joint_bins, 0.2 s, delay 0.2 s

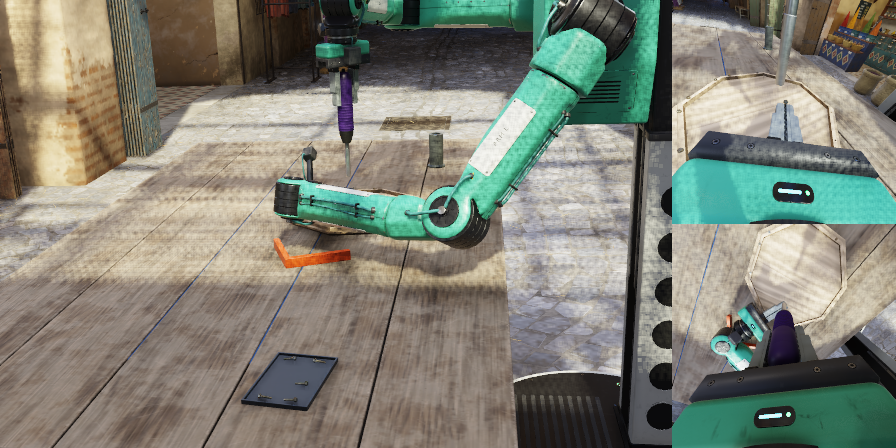R joints 89 22 -82 100 -90 97 -57, 552 -30 280, 0 0 -100, -71 -70 0, 33. L joints 34 13 -37 69 106 -90 91, 546 -15 69, -45 -87 -22, -89 46 0, 2. Torso joints 644. Base. Camera 268 1773 589, 17 -94 -31, -99 -16 -5

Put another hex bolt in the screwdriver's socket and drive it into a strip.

128 128 128 128 128 128 128 54 128 127 129 126 130 127 127 0 128 128 128 128
